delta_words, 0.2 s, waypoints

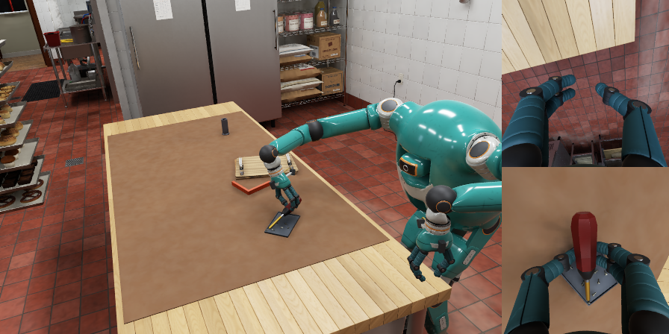R 94 859 1344, 32 94 -14, 59 -31 -75, 24, tips 0 -21 145, 12 21 146, -12 21 146. L 431 776 831, 0 100 0, 100 0 6, 29, tips 0 24 145, 12 -22 146, -12 -23 146. Base. Camera 1669, -3 45 89, 100 7 0

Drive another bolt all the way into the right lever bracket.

R left 5 near 2 tipaway 0 close 15t500521491i500483494m500482493 L right 0 tipaway 0t500500500i500499500m500500500 B500500500
